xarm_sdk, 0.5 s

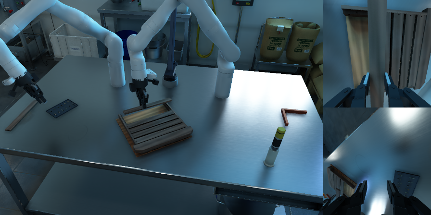R 512 -559 167, 0 44 -90, -43 -81 -40, 44. L 389 -78 117, 14 10 -99, 79 59 17, 30. Camera 1415 218 914, -78 -15 -61, -19 98 0
right.set_servo_cartesian([511.5, -558.6, 167.3, -156.1, 11.1, -23.3])
right.set_gripper_position(443)
left.set_servo_cartesian([388.6, -78.3, 117.1, 170.1, 0.5, 126.5])
left.set_gripper_position(301)

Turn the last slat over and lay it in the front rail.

right.set_servo_cartesian([499.2, -659.2, 134.8, -169.4, 2.2, -10.3])
left.set_servo_cartesian([386.8, -78.8, 73.4, 167.9, -1.8, 127.5])
left.set_gripper_position(207)
